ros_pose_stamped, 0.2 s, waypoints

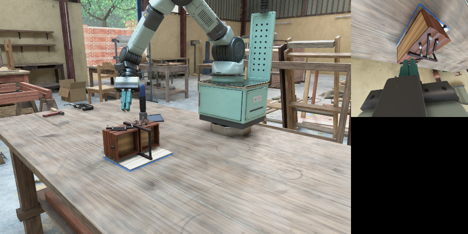R 483 -167 169, 40 35 -84, -66 75 0, 6. Camera 1030 668 389, -68 -69 -26, -71 70 -1
pose: {position: {x: 0.4827, y: -0.1666, z: 0.1686}, orientation: {x: -0.340, y: 0.898, z: 0.099, w: 0.261}}
gripper: {position: 0.0062}

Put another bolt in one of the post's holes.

pose: {position: {x: 0.4828, y: -0.1653, z: 0.1537}, orientation: {x: -0.339, y: 0.898, z: 0.099, w: 0.261}}
gripper: {position: 0.0035}
